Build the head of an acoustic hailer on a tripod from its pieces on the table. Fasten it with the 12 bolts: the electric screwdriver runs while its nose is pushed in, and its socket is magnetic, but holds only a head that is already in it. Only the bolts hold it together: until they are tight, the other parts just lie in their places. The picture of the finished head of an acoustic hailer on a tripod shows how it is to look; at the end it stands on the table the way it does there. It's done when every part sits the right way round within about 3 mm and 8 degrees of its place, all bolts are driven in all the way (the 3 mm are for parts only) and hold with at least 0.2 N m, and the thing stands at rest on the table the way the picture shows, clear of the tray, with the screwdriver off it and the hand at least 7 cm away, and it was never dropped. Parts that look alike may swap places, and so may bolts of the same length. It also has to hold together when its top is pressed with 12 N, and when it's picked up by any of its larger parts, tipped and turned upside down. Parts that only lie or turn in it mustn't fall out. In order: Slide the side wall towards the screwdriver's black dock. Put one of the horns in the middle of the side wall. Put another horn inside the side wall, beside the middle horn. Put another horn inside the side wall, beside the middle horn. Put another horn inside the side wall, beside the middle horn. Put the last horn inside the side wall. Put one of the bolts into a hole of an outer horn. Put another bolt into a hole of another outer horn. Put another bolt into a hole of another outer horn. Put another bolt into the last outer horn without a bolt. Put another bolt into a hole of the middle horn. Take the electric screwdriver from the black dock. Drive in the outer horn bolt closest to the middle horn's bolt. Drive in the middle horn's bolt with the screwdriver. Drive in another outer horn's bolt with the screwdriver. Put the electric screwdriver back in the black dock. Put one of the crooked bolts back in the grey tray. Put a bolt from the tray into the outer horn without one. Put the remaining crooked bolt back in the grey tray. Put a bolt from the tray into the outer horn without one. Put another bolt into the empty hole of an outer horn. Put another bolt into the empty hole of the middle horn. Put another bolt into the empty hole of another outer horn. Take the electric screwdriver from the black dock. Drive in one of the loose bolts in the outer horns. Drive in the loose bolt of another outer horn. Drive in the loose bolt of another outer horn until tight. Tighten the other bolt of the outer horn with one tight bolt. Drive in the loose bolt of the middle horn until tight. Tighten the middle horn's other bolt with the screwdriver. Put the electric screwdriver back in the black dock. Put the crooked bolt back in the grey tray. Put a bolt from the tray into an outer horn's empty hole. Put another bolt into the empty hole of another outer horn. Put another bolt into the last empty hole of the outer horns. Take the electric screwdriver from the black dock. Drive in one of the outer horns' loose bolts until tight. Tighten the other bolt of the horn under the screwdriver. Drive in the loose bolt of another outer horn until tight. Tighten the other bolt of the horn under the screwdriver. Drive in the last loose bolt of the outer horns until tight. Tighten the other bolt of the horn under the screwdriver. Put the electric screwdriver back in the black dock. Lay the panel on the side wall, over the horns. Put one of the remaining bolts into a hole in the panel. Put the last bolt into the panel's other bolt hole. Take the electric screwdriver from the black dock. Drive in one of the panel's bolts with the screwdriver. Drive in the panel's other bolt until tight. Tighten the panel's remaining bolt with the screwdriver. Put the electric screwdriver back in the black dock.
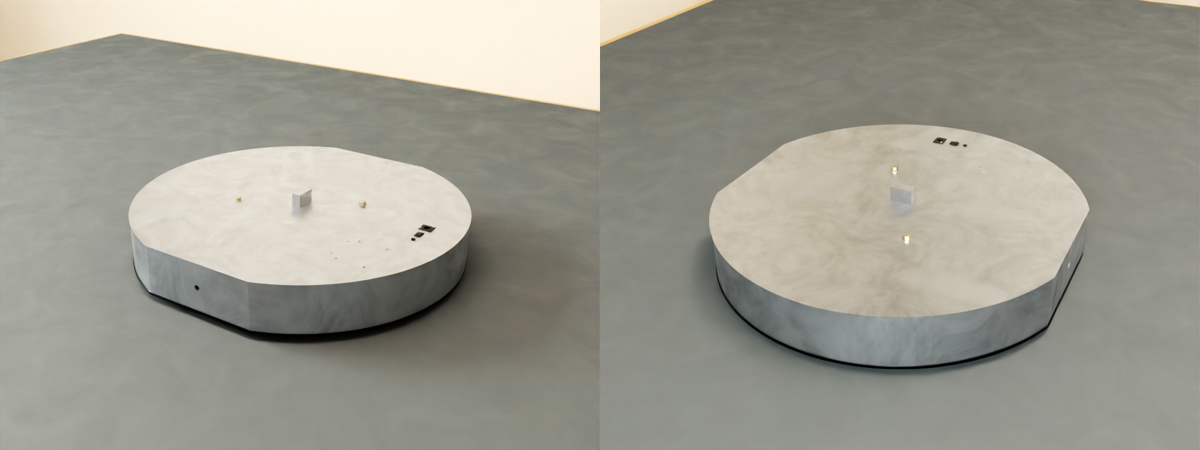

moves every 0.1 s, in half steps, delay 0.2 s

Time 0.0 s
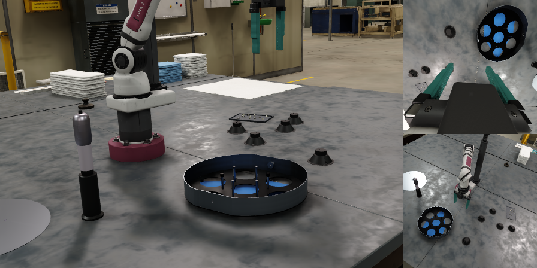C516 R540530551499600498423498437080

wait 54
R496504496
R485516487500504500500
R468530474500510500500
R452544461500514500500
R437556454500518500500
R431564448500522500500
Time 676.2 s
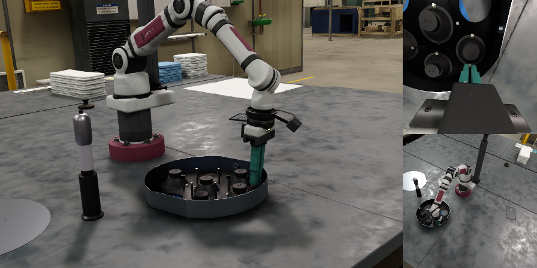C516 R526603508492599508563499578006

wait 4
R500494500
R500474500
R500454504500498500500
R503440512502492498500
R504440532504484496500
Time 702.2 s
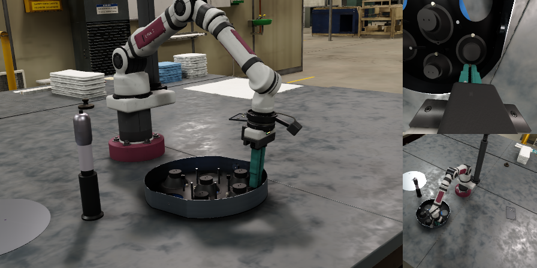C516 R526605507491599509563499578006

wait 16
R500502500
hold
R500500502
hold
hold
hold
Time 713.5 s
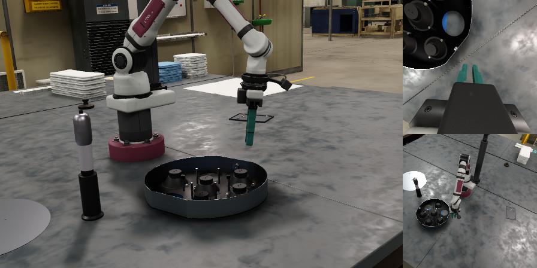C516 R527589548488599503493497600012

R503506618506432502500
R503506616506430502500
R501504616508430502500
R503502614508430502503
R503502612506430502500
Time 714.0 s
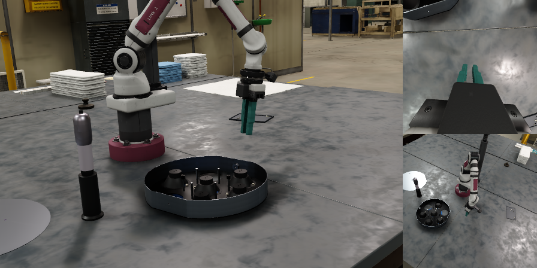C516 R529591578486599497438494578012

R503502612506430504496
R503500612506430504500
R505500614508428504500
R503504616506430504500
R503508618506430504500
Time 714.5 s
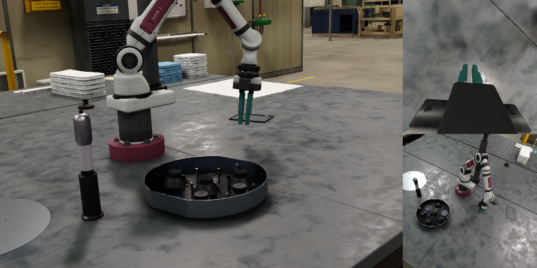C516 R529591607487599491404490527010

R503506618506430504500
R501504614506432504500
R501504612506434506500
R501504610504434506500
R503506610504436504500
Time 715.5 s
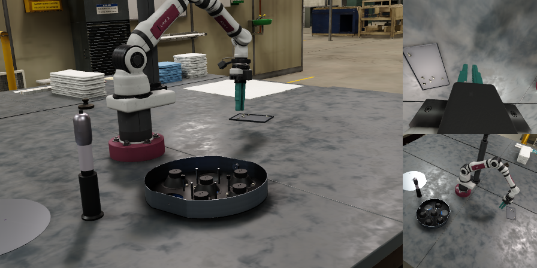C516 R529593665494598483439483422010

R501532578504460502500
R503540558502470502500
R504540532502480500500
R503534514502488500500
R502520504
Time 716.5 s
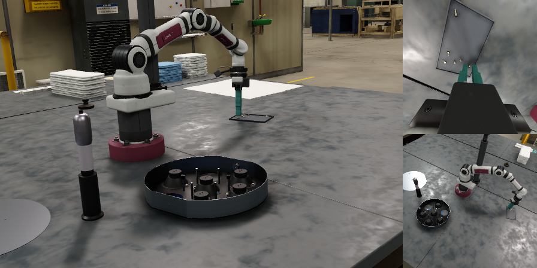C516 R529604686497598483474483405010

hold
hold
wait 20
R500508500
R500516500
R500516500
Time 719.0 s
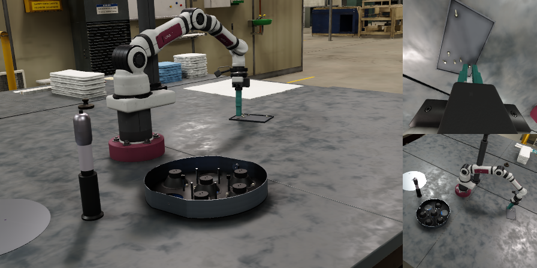C516 R530604686497599483474483405010

hold
hold
hold
hold
hold
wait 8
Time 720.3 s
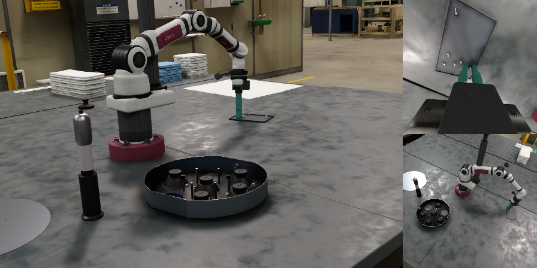C516 R530606686497599483474483405010

hold
hold
hold
R500500500500500500496
hold
hold
R500500500500500500497
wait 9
R500494500500508500500
R498484500500516500500
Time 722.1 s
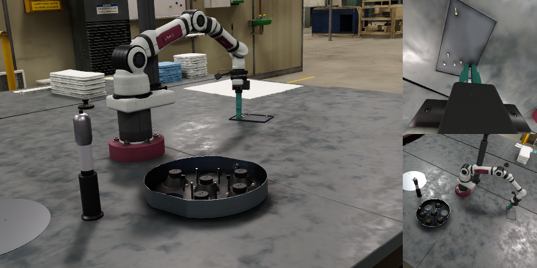C516 R530606686497599483474483405006

R496480504500534500500
R496486508500552500500
R495492510500564500500
R493498512500566500500
R493502512500564500500
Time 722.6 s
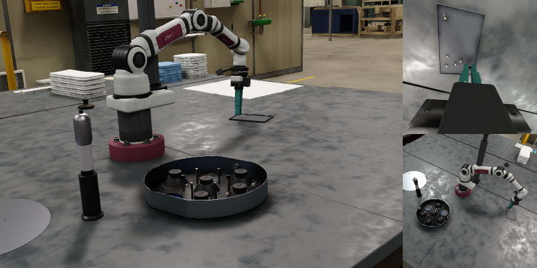C516 R529603687492599485443483420006

R495504512500562500500
R497508510500554500500
R498512506502540500500
R500514504502524500500
R502514502
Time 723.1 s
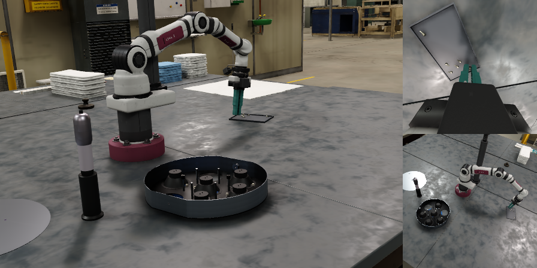C516 R529605690486599491411483457006

R500510500
R500504500
R500502500
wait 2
R500502500500500500504
hold
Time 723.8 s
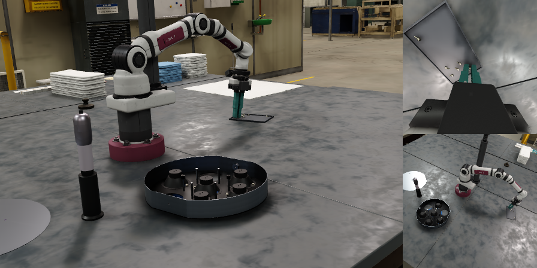C516 R529606690486599492409484461006

hold
hold
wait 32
R500494502504496502500
R498484502512490505500
R498478502525484515500
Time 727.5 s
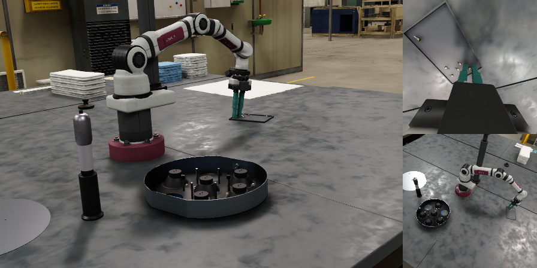C516 R529606690485599493410484460010

R496480500539478522500
R496488498550480527500
R496492498554488531500
R498496498556498533500
R498498498558506531500
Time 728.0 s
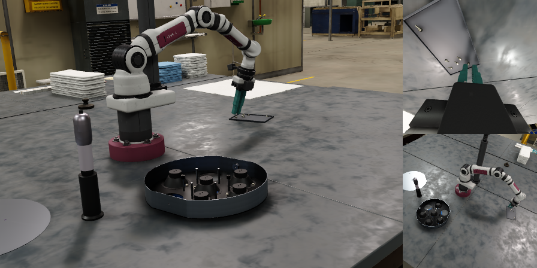C516 R528602690469593518419485443010

R500498500558514531500
R502498502558520529500
R502500502554522525500
R504504502549524521500
R504506502537520516500
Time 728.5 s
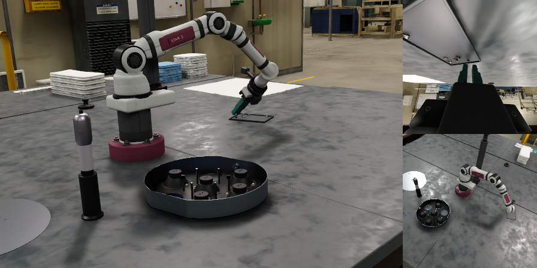C516 R528601689453562562417493445010

R504506500527516510500
R502504500514510507500
R502502500506504504500
hold
hold
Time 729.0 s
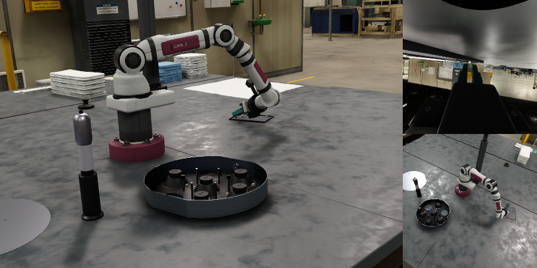C516 R529602689457539582411496455010

hold
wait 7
R500504502
R500510502
R502510502
R502506502
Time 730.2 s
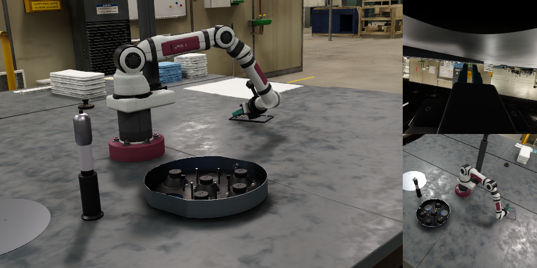C516 R529603689457539582411496455010

hold
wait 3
R500502500
hold
hold
hold
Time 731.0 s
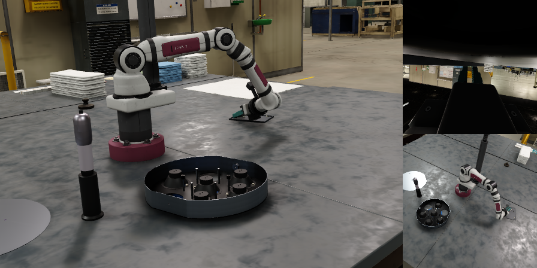C516 R529604690457539582411496455010

R500502500
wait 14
R500502500500500500497
R500502500500500500497
R500502500500500500497
R500504500500500500497
hold
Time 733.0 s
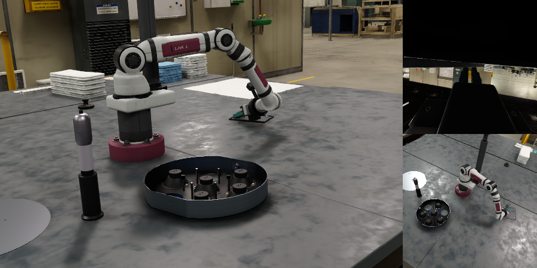C516 R529604690457538582411496455006

hold
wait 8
R498498498
R498478496496500498500
R501458490492504498500
R504448460482508499500
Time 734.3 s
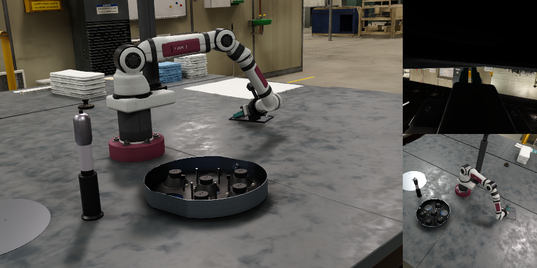C516 R529604689457538582411496455006

R504452428472514502500
R506466403468518504500
R508482391466522504500
R507492385464524506500
R507498383464528508500
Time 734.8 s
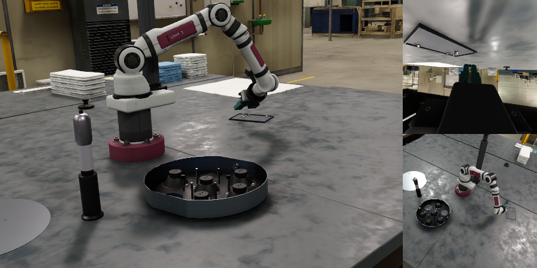C516 R530593674467554578406488468006

R507500381465530510500
R509500379465534510500
R505500381467536512500
R503500384469538514500
R497502384469540516500
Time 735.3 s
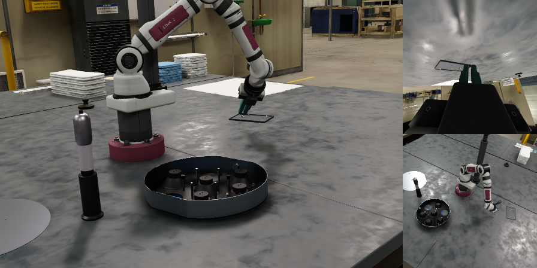C516 R533592644483573566403476501006

R495502382471542516500
R495498380471544516500
R495496378473546516500
R493496378475546516500
R491498378477548517500
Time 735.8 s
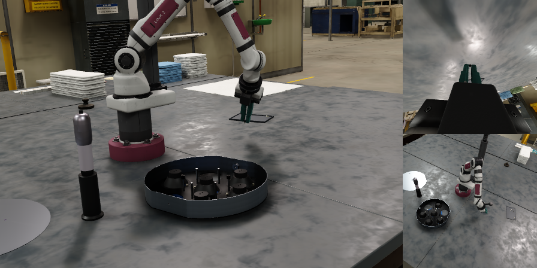C516 R532592613495586551415469543006

R491500380477548517500
R489500380479550517500
R485496381479550515500
R479494379481550515500
R477494381481550517500
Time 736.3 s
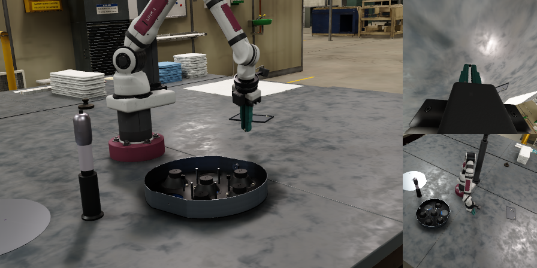C516 R529591583501593536446470579006

R475496381483550517500
R473494383483550517500
R471494386485550515500
R469494386485548515500
R467494386485548515500
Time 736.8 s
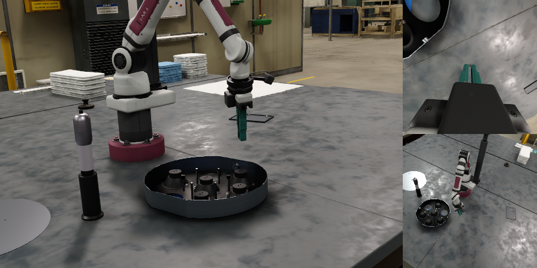C516 R523590552501597523489477597006

R465496386487546515500
R463496386487546515500
R463500386489544515500
R463504388489542513500
R462512394489538513500
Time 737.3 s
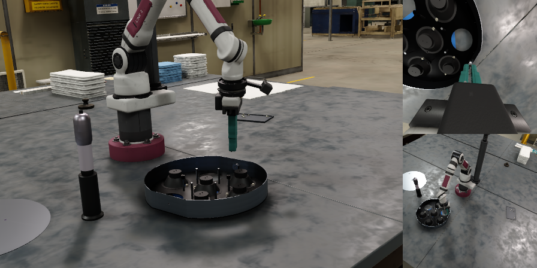C516 R513588523497599514532487594006

R464520406489536511500
R472530428490530509500
R481538451494522506500
R490538473496512504500
R495530488496506502500
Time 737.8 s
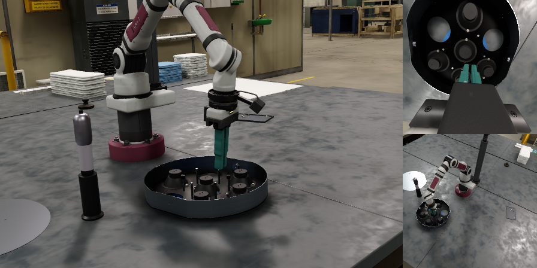C516 R505593501492599510560497580006

R498516498
R500506500
hold
hold
hold
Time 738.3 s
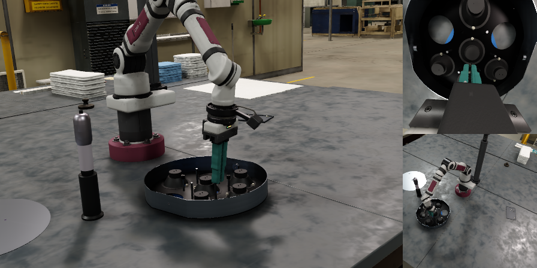C516 R504598499491599509563499578006

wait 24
R502504500
R506518500
R510532501
R508530502
R504516502
hold
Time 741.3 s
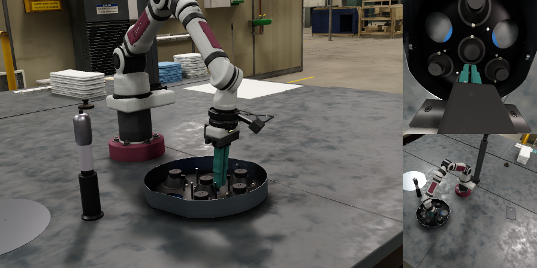C516 R505602499491599509563499578006

hold
hold
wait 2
R500504500
hold
R500506500
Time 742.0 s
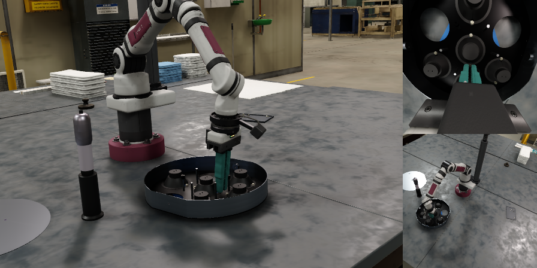C516 R505604499491599509563499578006

R500506500
hold
hold
hold
hold
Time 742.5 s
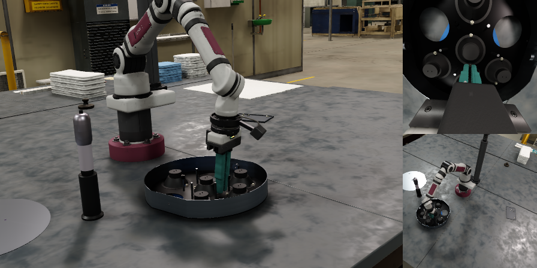C516 R505604499491599509563499578006

hold
R500504500
hold
hold
hold
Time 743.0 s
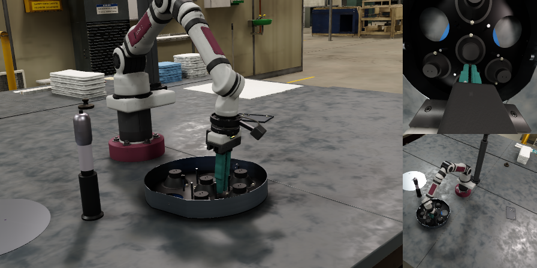C516 R505604499491599509563499578006

hold
hold
hold
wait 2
R498504498
hold
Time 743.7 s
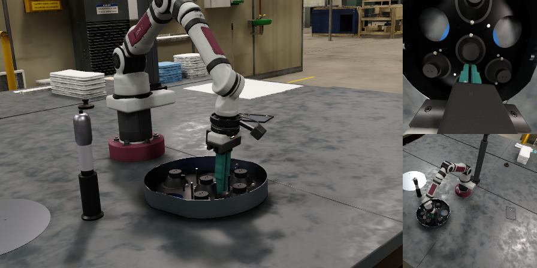C516 R505604499491599509563499578006

R498504496
hold
R498504496
hold
R498502498
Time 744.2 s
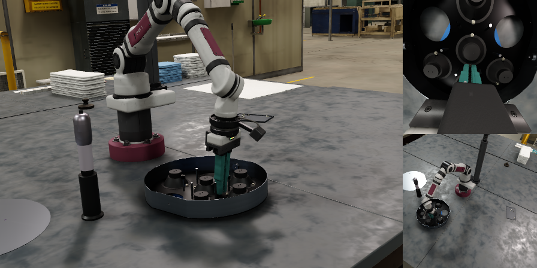C516 R505605498491599509563499578006

R500504500
hold
R502506500
hold
R502504500
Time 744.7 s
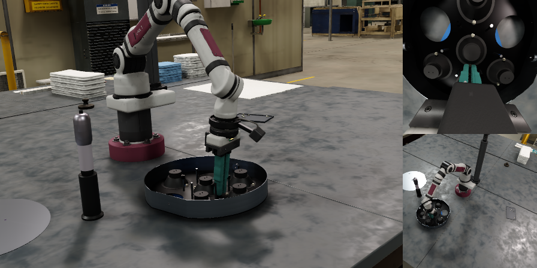C516 R504605498491599509563499578006

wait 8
R504504500
hold
hold
hold
hold
hold
R502502500
hold
R500504502
hold
hold
R502504500
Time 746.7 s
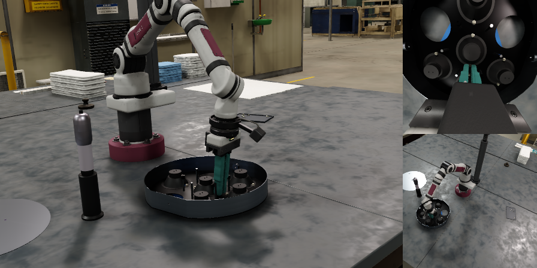C516 R505605498491599508563499578006

hold
hold
hold
hold
hold
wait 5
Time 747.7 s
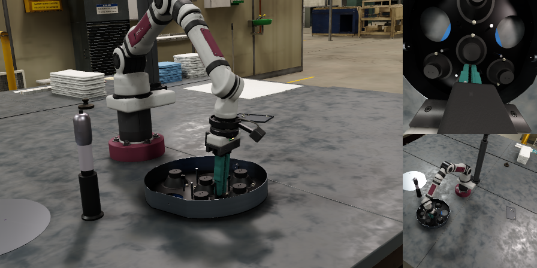C516 R505605498491599509563499578006

hold
hold
hold
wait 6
R502502500
R502500500
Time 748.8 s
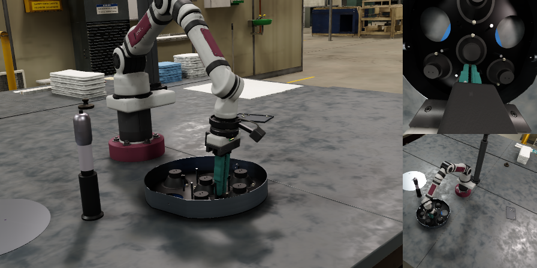C516 R505605498491599509563499578006

hold
hold
hold
hold
hold
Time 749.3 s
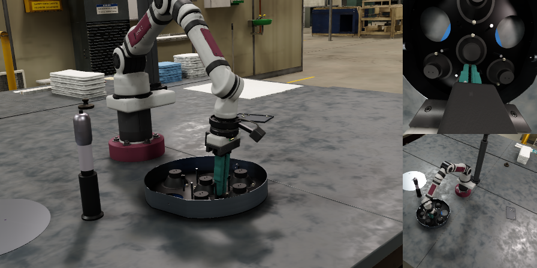C516 R505605498491599509563499578006

hold
R502500500500500500506
hold
hold
hold
hold
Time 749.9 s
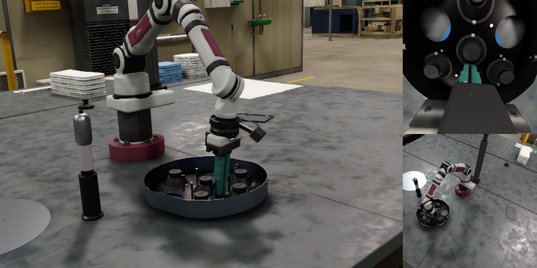C516 R505605498491599509563499578012

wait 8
R498486502
R496470502
R496462502
R496468502
R496480502
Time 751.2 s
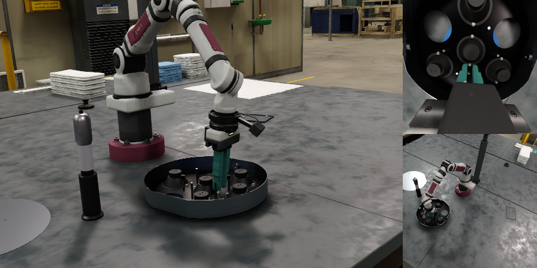C516 R504600499491599508563499578012

hold
R500498500
hold
hold
hold
hold
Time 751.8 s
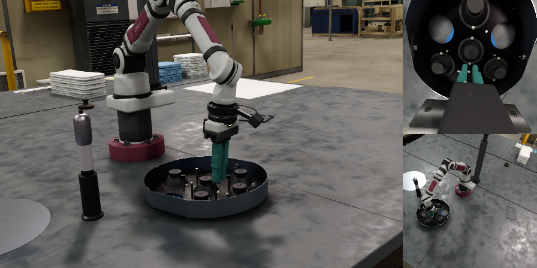C516 R504597499491599509563499578012

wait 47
R500486502500498500500
R502466504500496498500
R511446519500492498500
R522432537500486498500
R537438558498482500500
R551456577498482500500
R559476591500480498500
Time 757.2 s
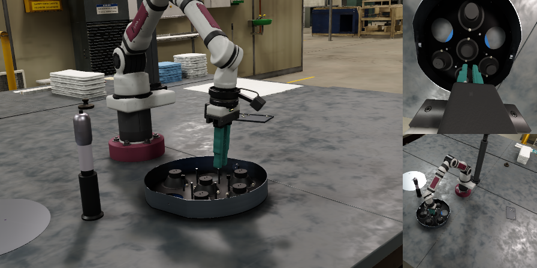C516 R507586504492599507557499582012

R564490592502480498500
R562500595500478498500
R556504597500478498500
R552504597500478496500
R550504597502478496500
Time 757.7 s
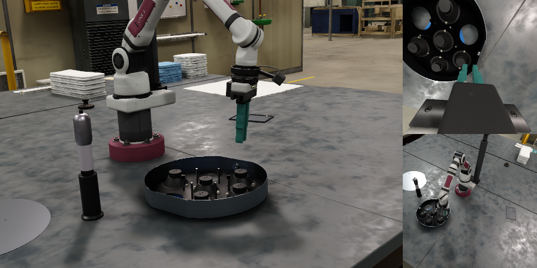C516 R522581527491600503541501591012

R548504599500476498500
R542504604500476498500
R538504606500476496500
R536504606502476496500
R534504606500476498500
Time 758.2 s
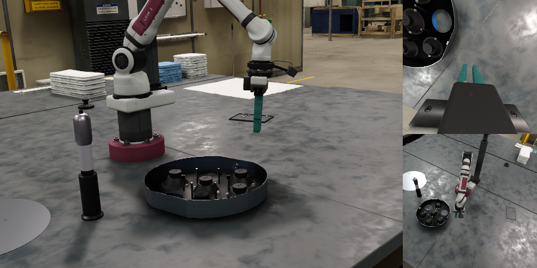C516 R536582555493600499519502598012

R530504608500476498500
R524502609500474496500
R518502609502474496500
R514504609502474498500
R513506609500474498500
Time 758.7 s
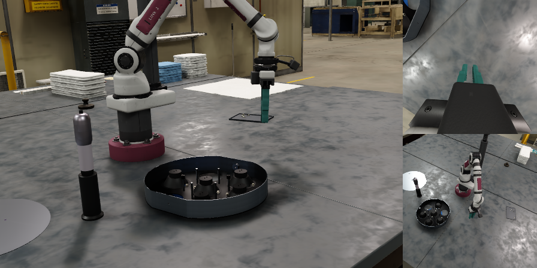C516 R542583579496600496499504600012

R511506610500474496500
R509508612500474496500
R505506614502476498500
R503502614502476498500
R501502614500474498500
